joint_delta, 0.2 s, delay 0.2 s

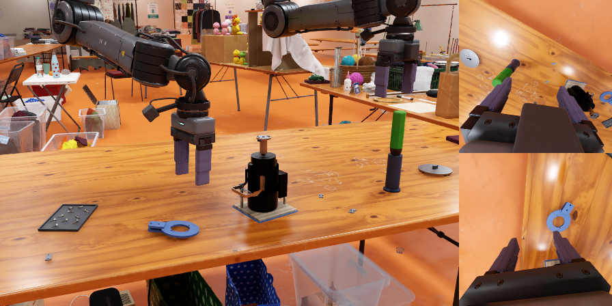R joints 2 10 -15 82 -44 -80 -34, 395 -182 931, 0 -5 -100, -100 -4 0, 69. L joints 10 5 7 91 20 -102 -27, 476 352 1065, 0 0 -100, 0 -100 0, 94. Torso joints 719. Base. Camera 1160 -602 1236, -79 53 -29, 56 83 -1

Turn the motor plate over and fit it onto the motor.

R521538455472444544420496 B500500500
